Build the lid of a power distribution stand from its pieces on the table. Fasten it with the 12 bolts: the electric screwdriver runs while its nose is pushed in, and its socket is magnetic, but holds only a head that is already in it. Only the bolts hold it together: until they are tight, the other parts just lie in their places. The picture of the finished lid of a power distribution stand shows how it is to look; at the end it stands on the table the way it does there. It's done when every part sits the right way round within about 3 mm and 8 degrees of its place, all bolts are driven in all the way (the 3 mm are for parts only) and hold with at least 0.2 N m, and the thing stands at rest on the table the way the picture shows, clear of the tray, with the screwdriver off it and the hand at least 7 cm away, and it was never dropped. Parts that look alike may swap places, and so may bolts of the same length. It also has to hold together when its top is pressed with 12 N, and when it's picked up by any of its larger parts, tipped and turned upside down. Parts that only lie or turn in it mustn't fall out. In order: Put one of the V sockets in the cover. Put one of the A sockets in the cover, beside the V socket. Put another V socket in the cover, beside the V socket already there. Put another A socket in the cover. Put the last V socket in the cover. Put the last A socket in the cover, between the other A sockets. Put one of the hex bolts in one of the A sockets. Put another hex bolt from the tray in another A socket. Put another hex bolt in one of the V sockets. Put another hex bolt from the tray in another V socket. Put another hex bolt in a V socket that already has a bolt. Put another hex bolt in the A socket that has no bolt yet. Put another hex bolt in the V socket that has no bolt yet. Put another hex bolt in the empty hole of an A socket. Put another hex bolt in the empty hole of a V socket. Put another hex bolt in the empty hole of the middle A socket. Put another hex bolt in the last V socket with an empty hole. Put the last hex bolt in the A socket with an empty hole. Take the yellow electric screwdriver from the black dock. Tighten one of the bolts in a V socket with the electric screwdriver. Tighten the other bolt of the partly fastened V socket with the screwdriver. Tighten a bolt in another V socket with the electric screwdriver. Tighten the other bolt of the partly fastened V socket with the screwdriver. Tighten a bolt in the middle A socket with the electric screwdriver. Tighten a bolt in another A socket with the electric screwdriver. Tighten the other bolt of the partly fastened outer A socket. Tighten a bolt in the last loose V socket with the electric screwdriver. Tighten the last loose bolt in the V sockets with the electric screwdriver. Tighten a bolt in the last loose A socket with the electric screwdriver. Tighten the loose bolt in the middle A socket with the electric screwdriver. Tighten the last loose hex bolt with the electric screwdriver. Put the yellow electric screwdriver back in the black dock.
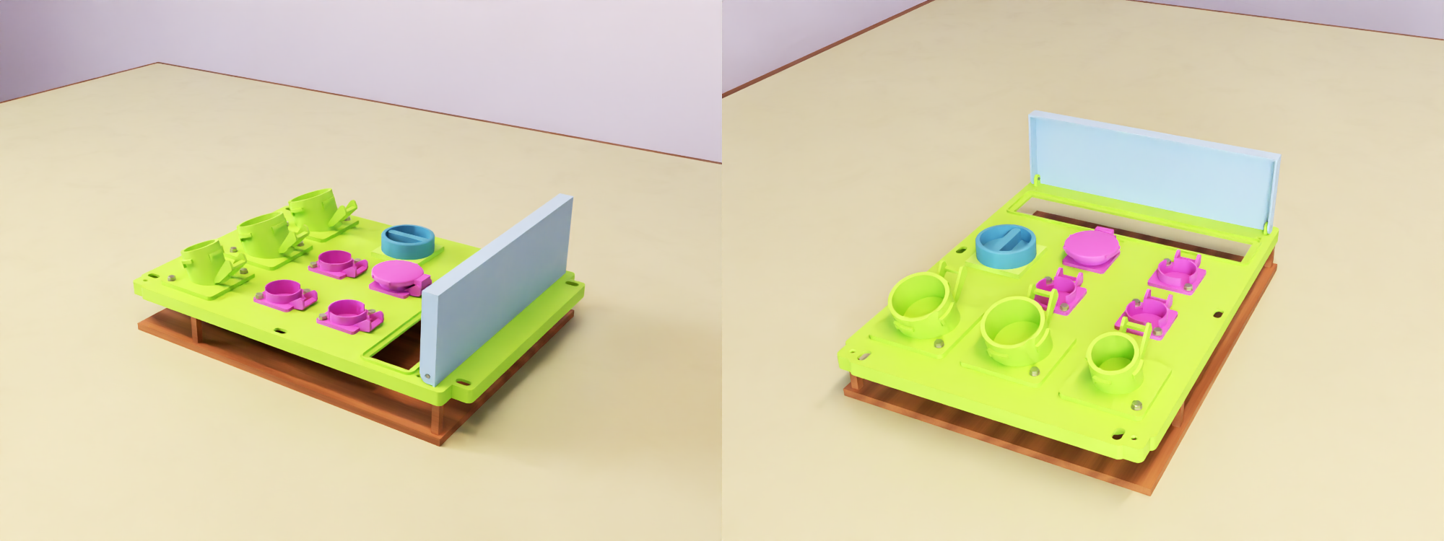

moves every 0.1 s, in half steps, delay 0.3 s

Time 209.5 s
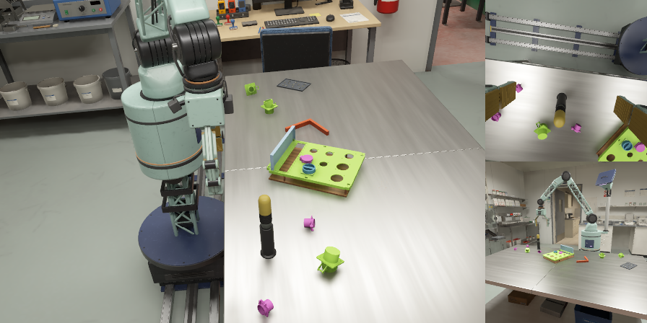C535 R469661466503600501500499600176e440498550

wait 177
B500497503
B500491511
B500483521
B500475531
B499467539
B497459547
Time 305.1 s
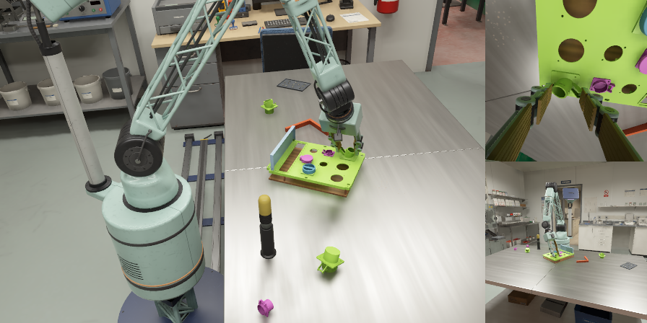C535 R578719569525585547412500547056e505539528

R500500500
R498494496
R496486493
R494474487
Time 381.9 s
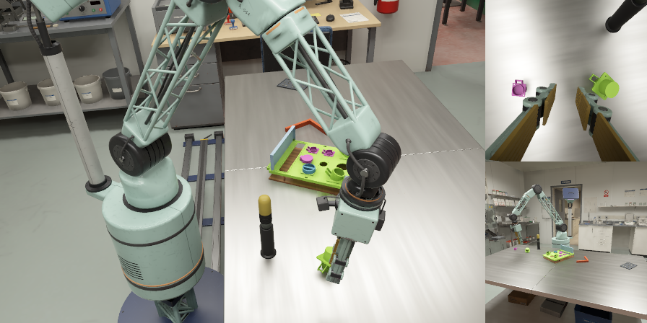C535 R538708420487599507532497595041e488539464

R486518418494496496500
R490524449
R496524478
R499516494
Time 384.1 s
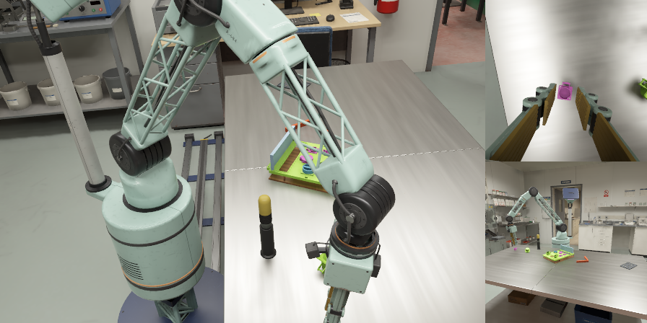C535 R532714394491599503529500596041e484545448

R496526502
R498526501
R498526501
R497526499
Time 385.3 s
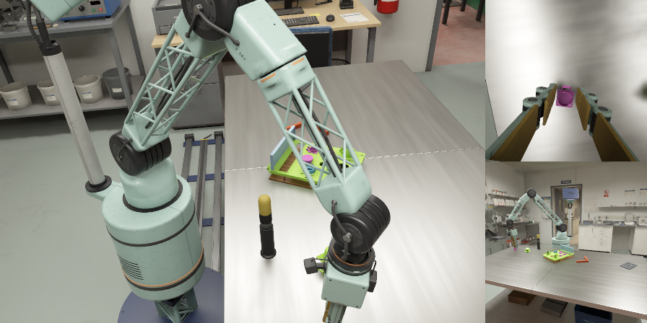C535 R531726394490599503529499596041e489550443

hold
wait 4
R500500500500500500478
hold
hold
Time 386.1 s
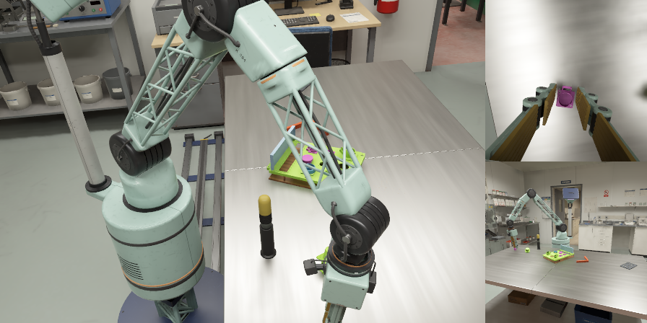C535 R531726394491599503529500596041e489551443

hold
hold
R501494502
R503486501
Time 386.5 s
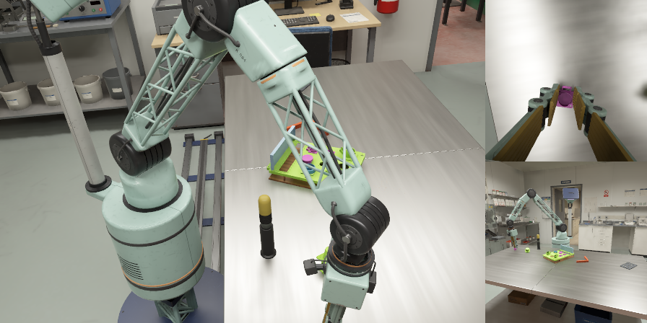C535 R531726394491599503529500596028e489551443

R502476499
R502472499
R500474500
R500480500
R499490498
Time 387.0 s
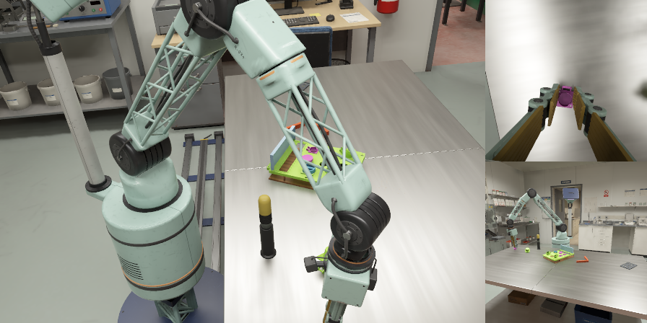C535 R532724394491600503529500596028e488549444

R500496500
R500500500
hold
hold
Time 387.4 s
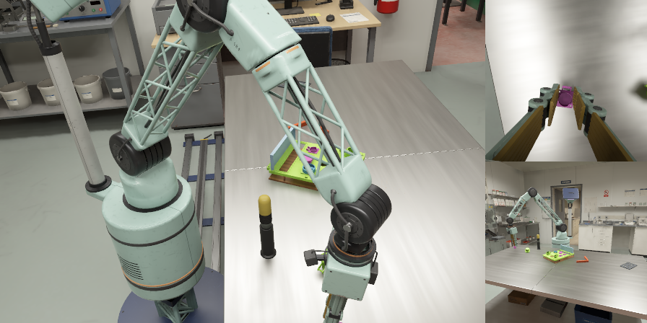C535 R532719394491600503529500596028e486547446

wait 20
R501496502
R500482509
R501466524501502502500
R504458554
R510460578501502502500
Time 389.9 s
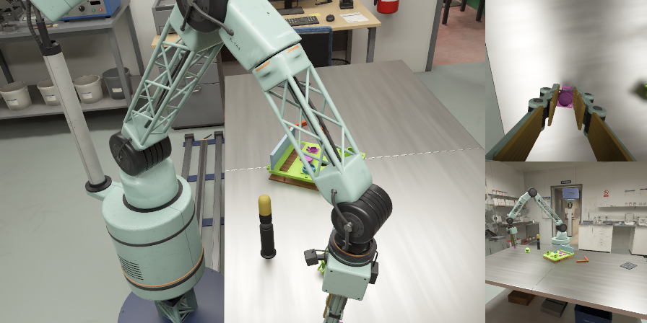C535 R532719394491599503529499596028e486547446

R514466596502502504500
R518472603503502505500
R516476608505504506500
R513478612
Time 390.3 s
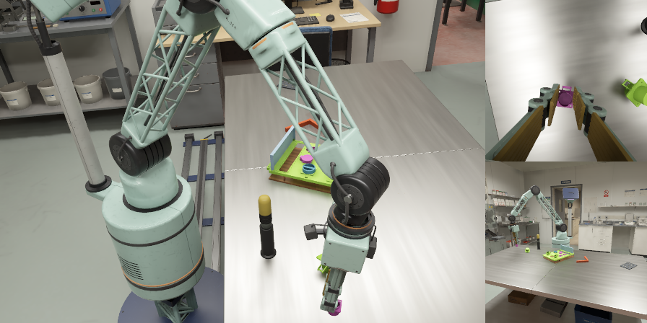C535 R533711406490599502530501595028e484541454

R510482611506504504500
R510484611506504504500
R511488608507506505500
R511488608
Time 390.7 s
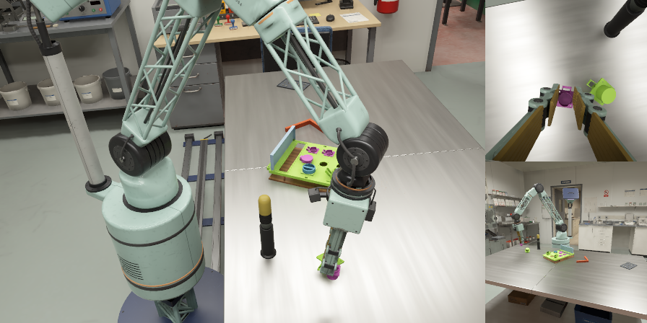C535 R536705429487599503532502595028e484535468

R512490610507504505500
R512490610507504505500
R515490611507506505500
R515492611506506504500
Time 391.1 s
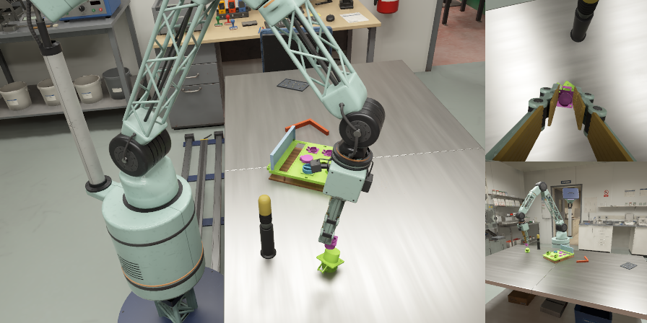C535 R538703452484599504535502594028e485532481

R515492611506506504500
R515494611506504504500
R516494613507504505500
R517494615507506505500
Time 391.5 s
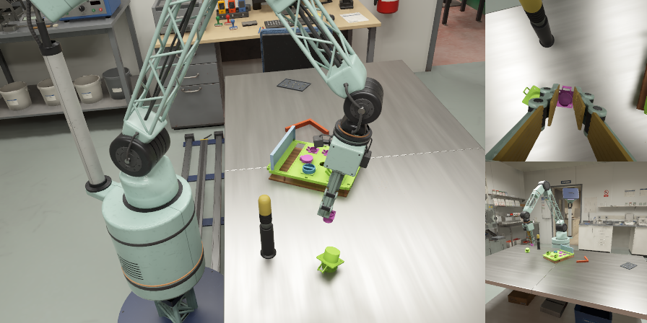C535 R541701475481598506538502593028e486530492

R518496612
R516498608508506503500
R516502608508506503500
R515502611507506505500
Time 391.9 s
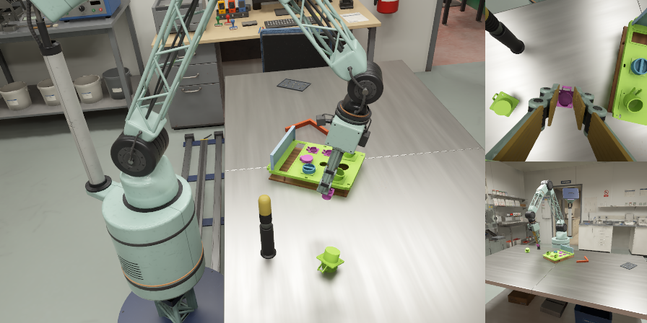C535 R544699498478597507541503591028e489530504

R516502613
R516504613506504504500
R515506611508504503500
R514510609508506503500
